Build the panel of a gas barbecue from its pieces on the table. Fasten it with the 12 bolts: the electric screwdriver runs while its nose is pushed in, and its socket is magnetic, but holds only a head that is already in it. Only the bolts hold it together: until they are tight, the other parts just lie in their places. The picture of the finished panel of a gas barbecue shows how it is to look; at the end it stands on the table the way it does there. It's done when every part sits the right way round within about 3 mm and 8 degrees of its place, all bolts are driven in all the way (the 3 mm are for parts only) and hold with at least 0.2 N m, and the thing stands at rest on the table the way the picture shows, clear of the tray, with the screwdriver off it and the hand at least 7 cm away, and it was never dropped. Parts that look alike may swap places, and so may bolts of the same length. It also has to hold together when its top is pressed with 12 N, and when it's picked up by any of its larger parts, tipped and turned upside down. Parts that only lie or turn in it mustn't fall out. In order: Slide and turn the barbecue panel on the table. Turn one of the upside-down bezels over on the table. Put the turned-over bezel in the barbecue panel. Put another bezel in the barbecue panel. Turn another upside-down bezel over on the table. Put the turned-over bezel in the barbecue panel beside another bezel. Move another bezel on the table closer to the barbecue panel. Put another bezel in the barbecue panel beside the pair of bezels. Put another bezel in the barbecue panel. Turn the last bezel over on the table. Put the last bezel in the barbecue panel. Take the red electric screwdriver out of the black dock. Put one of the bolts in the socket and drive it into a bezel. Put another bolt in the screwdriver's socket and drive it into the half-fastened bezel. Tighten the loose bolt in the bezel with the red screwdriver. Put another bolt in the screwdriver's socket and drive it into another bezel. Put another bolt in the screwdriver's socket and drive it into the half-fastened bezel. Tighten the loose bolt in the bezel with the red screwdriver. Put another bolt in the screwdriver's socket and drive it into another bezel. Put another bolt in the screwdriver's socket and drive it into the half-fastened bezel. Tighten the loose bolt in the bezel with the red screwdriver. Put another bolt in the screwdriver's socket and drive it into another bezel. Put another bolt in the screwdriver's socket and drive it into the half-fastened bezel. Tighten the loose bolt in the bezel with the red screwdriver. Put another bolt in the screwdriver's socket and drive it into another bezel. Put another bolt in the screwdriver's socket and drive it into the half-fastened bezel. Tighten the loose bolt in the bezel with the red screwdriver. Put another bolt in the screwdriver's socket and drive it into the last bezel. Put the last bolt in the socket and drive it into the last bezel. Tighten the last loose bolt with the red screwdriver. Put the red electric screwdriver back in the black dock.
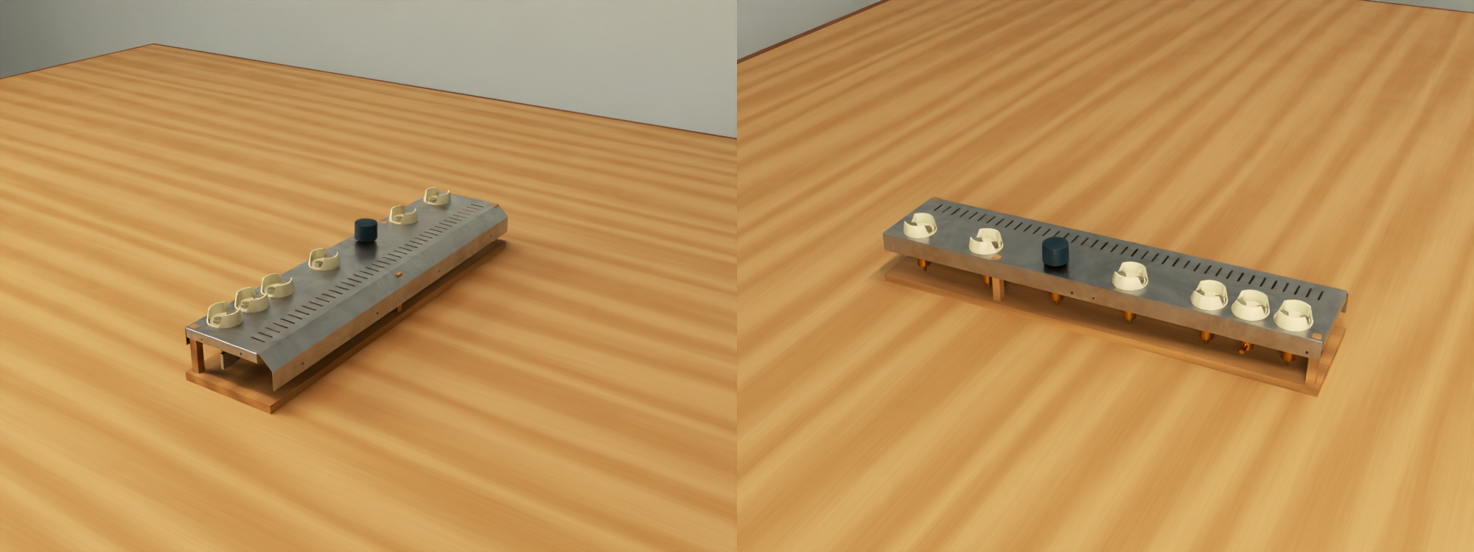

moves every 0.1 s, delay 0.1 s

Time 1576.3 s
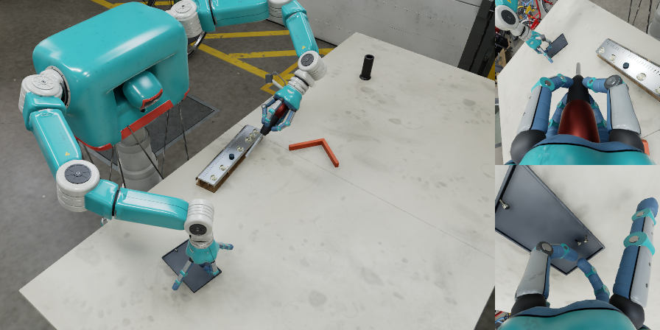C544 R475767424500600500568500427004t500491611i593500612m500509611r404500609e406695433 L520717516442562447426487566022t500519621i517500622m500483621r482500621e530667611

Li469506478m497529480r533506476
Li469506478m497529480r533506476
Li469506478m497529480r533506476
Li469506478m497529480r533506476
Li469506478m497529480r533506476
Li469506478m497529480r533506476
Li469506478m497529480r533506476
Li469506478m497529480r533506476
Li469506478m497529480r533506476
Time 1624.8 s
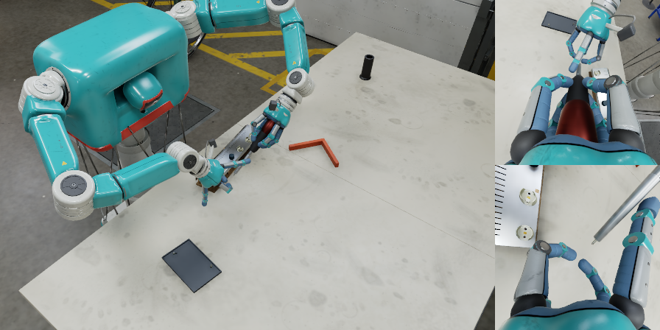C544 R489753489554579529547501412009t500489611i594500611m500511611r405500610e402703432 L512728508443562447426433501022t500519621i518500622m500483621r482500621e530668603

Li470505479m496530479r533505477
Li470505479m496530479r533505477
Li470505479m496530479r533505477
Lt499478486i470505478m496530478r533505476
Lt499478486i470505478m496530478r533505476
Li470505479m496530479r533505477
Li470505479m496530479r533505477
Lt499478486i470505478m496530478r533505476
Lt499478486i470505478m496530478r533504476
Li470505479m496530479r533504477
Li470505479m496530479r533504477
Lt499478486i469505478m496530478r533504476
Lt499478486i469505478m496530478r533504476
Li469505479m496530479r533504477
Li470505479m496530479r533504477
Lt499478486i469505478m496530478r533504476
Lt499478486i469505478m496530478r533504476
Lt499478486i469505478m496530478r533504476
Li469505479m496530479r533504477
R498498499 L500497502t499478486i469505478m496530478r533504477
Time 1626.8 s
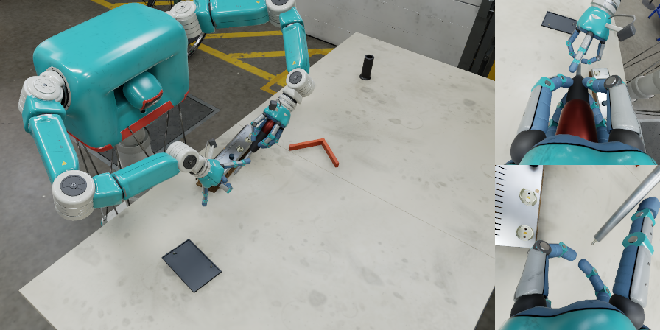C544 R489753489554579529547501412009t500489611i594500611m500511611r405500610e402703432 L512728508443562447426433501022t500519621i518500622m500483621r482500621e530668603

R495497497 L502495503t499478486i469505478m496530478r533504476
R492496494501503502500 L502491505500501497500t499478486i469505478m496530478r533504476
R489495489504508505500 L500488508500503494500i469505479m496530479r533504477
R486494486508514508500i502500498 L495487509501506490500t499478486i469505478m496530478r533504477e496478502
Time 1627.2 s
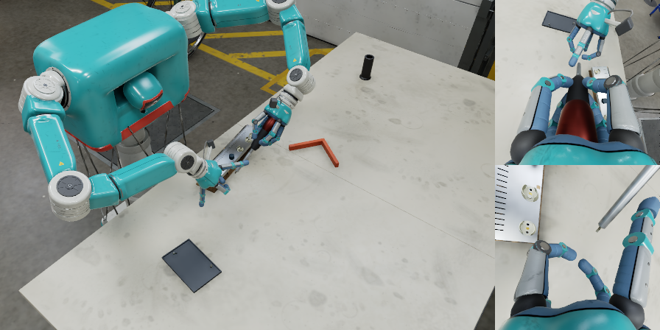C544 R487752487553580528544503410009t500489611i594500611m500511611r405500610e400702431 L513726510444564447424435502022t500519621i518500622m500483621r482500621e530666604

R485496483511520512500 L489488508502509485500t499478486i469505478m496530478r533504477
R486498481513525514500 L483488506503512481500t499478486i469505478m496530478r533504477
R487502481514528516500i502500498 L481492505504513479500t499478486i469505478m496530478r533504476
R488501482514530517500t500501499i503500497m500498499r499500499 L479493504504515479500t499478486i469505478m496530478r533504477
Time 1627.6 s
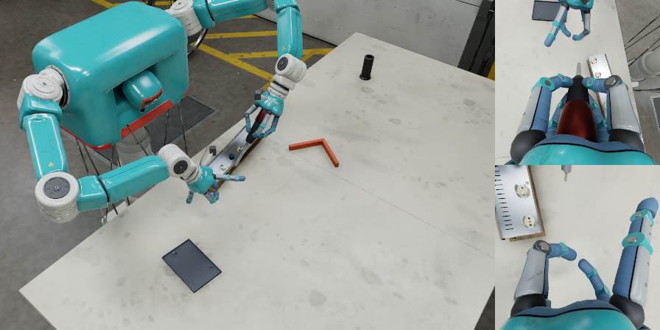C544 R481752479547584526510525404009t500489611i593500612m500511611r405500610e394701429 L508722513454578458412455513022t500519621i518500622m500483621r482500621e527655604

R487502482513531517500t500503498i502500498m500495497r501500500 L477495505505516480500t499478486i469505478m496530478r533504477
R487503482512532516500t500505497i499500501m500492495r503500503 L476497504506516481500t499478486i469505478m496530478r533504477
R487503481512533516500t500506496i497500502m500491494r505500504 L476499502507517481500t499478486i469505478m496530478r533504476e479472472
R488503481511533516500t500503498i496500503m500495497r505500504e495497497 L475501502508517482500t499478486i469505478m496530478r533504476
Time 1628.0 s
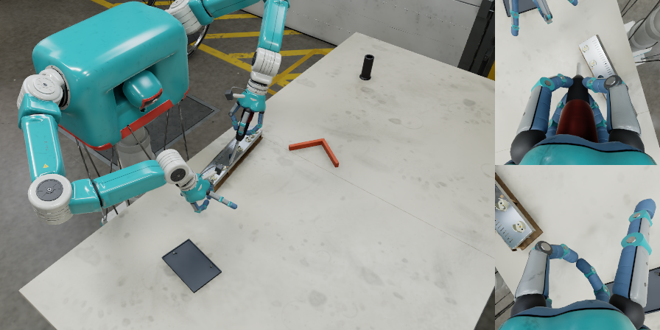C544 R475754471536590524458539418000t500493608i591500613m500506607r408500613e391701427 L499722515472592474407481532022t500519621i518500622m500483621r482500621e521643596

R487503482509533516500t500497503i505500496m500505504r496500496 L475502502509517483500t499478486i469505478m496530478r533504476
R487502482508533516500i507500494m500505505 L476502502509517485500t499478486i469505478m496530478r533504476
R487504481508534515500r494500494 L478503502508515487500t499478486i469505478m496530478r533504476
R487506480506535515500 L483503502507512490500t499478486i469504478m496530478r533504476
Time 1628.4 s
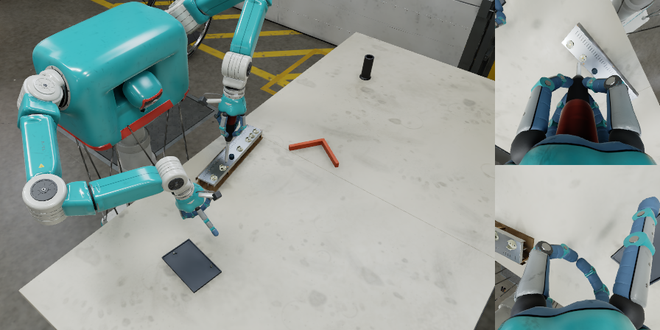C544 R470756462525594521416532456003t500491610i594500611m500508610r409500613e389700426 L489724516491599491416497554022t500519621i518500622m500483621r482500621e511633581

R487506482505535515500t500500501i503500497 L489502502505508494500t499478486i469504478m496530478r533504476
R487506483504535514500i502500498 L494500502502504497500t499478486i469504478m496530478r533504476
R487506482504535514500 Lt499478486i469504478m496530478r533504476
R487506482503535514500 Lt499478486i469504478m496530478r533504476
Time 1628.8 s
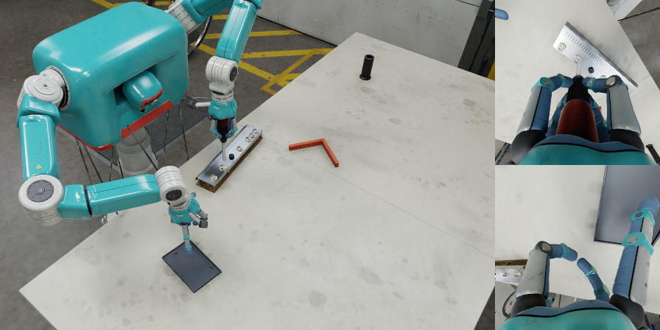C544 R464759454514597518401513509005t500491611i593500611m500509611r408500612e387700426 L485726517499600498422501562022t500519621i518500622m500483621r482500621e505631574

R488506482501535514500i502500498 Lt499478486i469504478m496530478r533504476
R488507482500535513500 Lt499478486i469504478m496530478r533504476
R489508482499535513500i502500498 Lt499478486i469504478m496530478r533504476
R489508483498533512500i504500496 Lt499478486i469504478m496530478r533504476
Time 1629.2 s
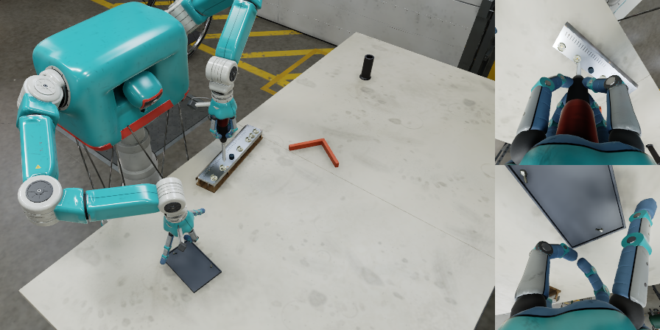C544 R459763445503599515419493558005t500491611i592500612m500509611r408500612e386701426 L485726517499600498422500562022t500519621i518500622m500483621r482500621e505631574

R491507486498529510500 Lt499478486i469504478m496530478r533504476
R492505489498523508500 Lt499478486i469504478m496530478r533504476
R494502493498515505500 Lt499478486i469504478m496530478r533504476
R497500497499508503500 Lt499478486i469504478m496530478r533504476
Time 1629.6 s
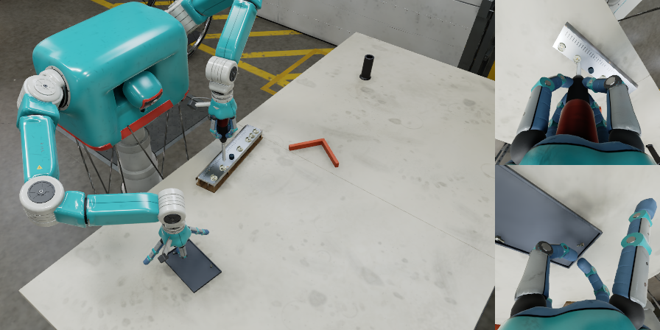C544 R455767439494599513450486585005t500491611i592500612m500509611r408500612e387701426 L485726517499600498422500562022t500519621i518500622m500483621r482500621e505631574

R499499499499503501500 Lt499478486i469504478m496530478r533504476
Lt499478486i469504478m496530478r533504476
R499498501500500500500 Lt499478486i469504478m496530478r533504476
Lt499478486i469504478m496530478r533504476
Lt499478486i469504478m496530478r533504476
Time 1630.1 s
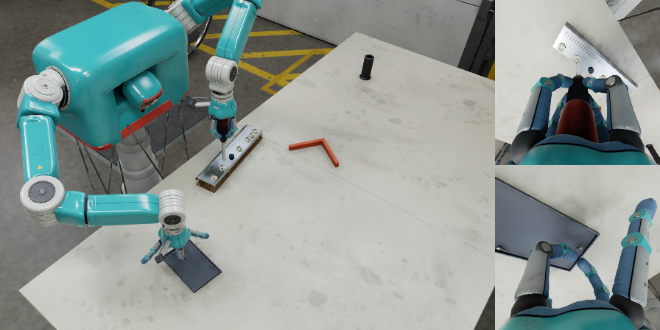C544 R454767439493599513454486588005t500491611i592500612m500509611r408500612e387701426 L485726517499600498422500562022t500519621i518500622m500483621r482500621e505631574

Lt499478486i469504478m496530478r533504476
Lt499478486i469504478m496530478r533504476
Lt499478486i469504478m496530478r533504476
Lt499478486i469504478m496530478r533504476
Lt499478486i469504478m496530478r533504476
Lt499478486i469504478m496530478r533504476
Lt499478486i469504478m496530478r533504476
Lt499478486i469504478m496530478r533504476
Lt499478486i469504478m496530478r533504476
Lt499478486i469504478m496530478r533504477
Lt499478486i469504478m496530478r533504477
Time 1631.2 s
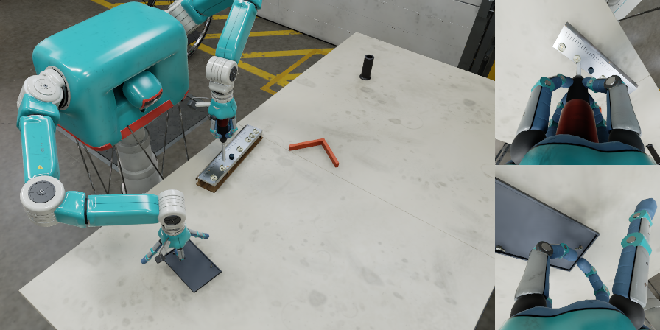C544 R454767439493599513454486588005t500491611i592500612m500509611r408500612e387701426 L485726517499600498422500562022t500519621i518500622m500483621r482500621e505631574

Lt499478486i469504478m496530478r533504476
Lt499478486i469504478m496530478r533504476
Lt499478486i469504478m496530478r533504477
Lt499478486i469504478m496530478r533504477
Lt499478486i469504478m496530478r533504477
Lt499478486i469504478m496530478r533504477
Li469504478m496530479r533504477
Li469504478m496530479r533504477
Lt499478486i469504478m496530478r533504477
Lt499478486i469504478m496530478r533504477
Lt499478486i469504478m496530478r533504477
Li469504478m496530479r533504477
Li469504478m496530479r533504477
